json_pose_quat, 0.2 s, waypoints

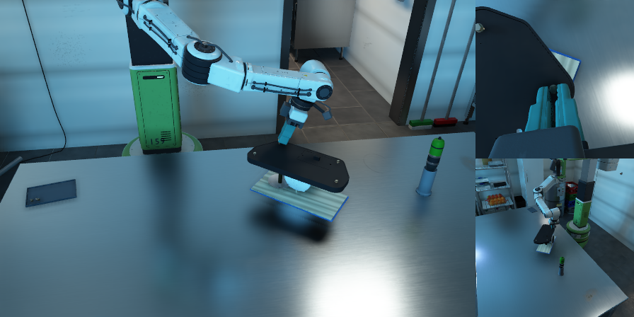R 604 418 154, -7 -33 -94, -98 19 0, 8. Base. Camera 1736 107 844, -83 12 -55, 14 99 0
{"arm": {"position": [0.604, 0.418, 0.154], "rotation": [0.132, 0.626, -0.761, 0.108], "gripper": 0.008}, "base": [0.000, 0.000, 0.000]}

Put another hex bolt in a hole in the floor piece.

{"arm": {"position": [0.604, 0.418, 0.151], "gripper": 0.006}}
